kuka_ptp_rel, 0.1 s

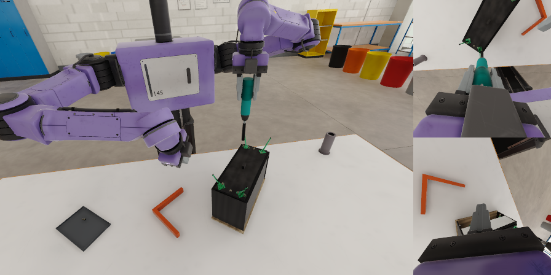R joints 86 37 88 106 -35 -97 40, 373 -37 951, -43 27 -86, -71 49 51, 0. L joints 120 64 90 133 -19 -125 90, 335 193 1110, 1 0 -100, -42 -91 0, 36. Torso joints 754. Base. Camera 824 -102 1334, -79 25 -56, 33 94 -4

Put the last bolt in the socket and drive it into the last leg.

R: PTP_REL {A1 -1.18, A2 2.26, A3 0.97, A4 1.49, A5 -0.66, A6 -1.90, A7 -5.97}
R: GRIP(0.4)
L: PTP_REL {A1 -0.03, A2 -0.01, A3 -0.01, A4 0.03, A5 -0.06, A6 0.05, A7 0.00}
L: GRIP(0.4)
